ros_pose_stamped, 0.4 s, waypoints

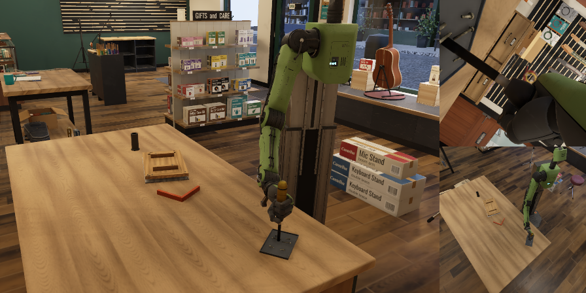R 609 -415 126, 74 -68 -3, 68 74 -3, 0, tips 35 65 102, 20 39 66, 6 37 66, -10 35 60. Base. Camera 1628 -778 750, -92 17 -34, 18 98 1
pose: {position: {x: 0.6085, y: -0.4154, z: 0.1256}, orientation: {x: 0.250, y: 0.671, z: -0.263, w: 0.646}}
gripper: {position: 0.0000}
thumb: {thumb_x: 0.0351, thumb_y: 0.0646, thumb_z: 0.1022}
index: {index_x: 0.0200, index_y: 0.0388, index_z: 0.0662}
middle: {middle_x: 0.0055, middle_y: 0.0372, middle_z: 0.0663}
ring: {ring_x: -0.0095, ring_y: 0.0348, ring_z: 0.0602}
base: {forward: 0.0000, left: 0.0000, turn_left: 0.000}

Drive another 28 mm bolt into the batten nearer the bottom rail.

pose: {position: {x: 0.5986, y: -0.4175, z: 0.1389}, orientation: {x: 0.250, y: 0.676, z: -0.250, w: 0.647}}
thumb: {thumb_x: 0.0347, thumb_y: 0.0654, thumb_z: 0.1017}
index: {index_x: 0.0208, index_y: 0.0468, index_z: 0.0573}
middle: {middle_x: 0.0055, middle_y: 0.0454, middle_z: 0.0606}
ring: {ring_x: -0.0109, ring_y: 0.0420, ring_z: 0.0537}
